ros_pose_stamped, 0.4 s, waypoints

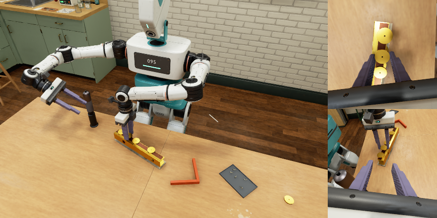R 459 -251 215, -15 81 -56, 97 0 -26, 50. L 426 -19 75, 0 0 -100, -100 3 0, 38. Base. Camera 1102 401 895, -73 -25 -64, -34 94 2
right_pose: {position: {x: 0.4590, y: -0.2509, z: 0.2150}, orientation: {x: -0.665, y: -0.581, z: -0.239, w: 0.404}}
right_gripper: {position: 0.0497}
left_pose: {position: {x: 0.4256, y: -0.0188, z: 0.0745}, orientation: {x: -0.696, y: 0.718, z: 0.000, w: 0.003}}
left_gripper: {position: 0.0379}
base: {forward: 0.0000, left: 0.0000, turn_left: 0.000}

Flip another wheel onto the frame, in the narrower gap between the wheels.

right_pose: {position: {x: 0.4590, y: -0.2509, z: 0.2149}, orientation: {x: -0.666, y: -0.580, z: -0.237, w: 0.404}}
left_pose: {position: {x: 0.4250, y: -0.0195, z: 0.0733}, orientation: {x: -0.697, y: 0.717, z: -0.006, w: -0.001}}
left_gripper: {position: 0.0280}
